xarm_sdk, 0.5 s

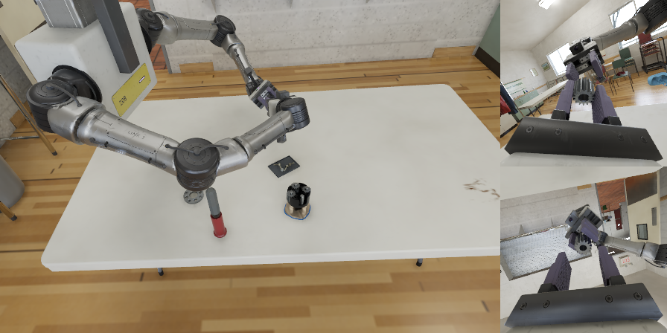R 519 127 353, -47 81 -36, -87 -48 6, 46. L 486 186 328, 47 -81 35, -61 -58 -54, 31. Base. Camera 669 -725 940, -20 67 -72, 97 23 -6
right.set_servo_cartesian([518.7, 126.6, 353.3, 169.8, 68.5, -70.7])
right.set_gripper_position(416)
left.set_servo_cartesian([486.1, 185.8, 328.0, -57.1, -49.9, -176.4])
left.set_gripper_position(284)
base.move(0.0, 0.0, 0.0)

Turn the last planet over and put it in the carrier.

right.set_servo_cartesian([507.0, 150.2, 342.4, 169.9, 68.5, -70.7])
left.set_servo_cartesian([486.1, 185.8, 328.5, -57.0, -49.9, -176.5])
left.set_gripper_position(181)
base.move(0.1, -0.1, 0.0)
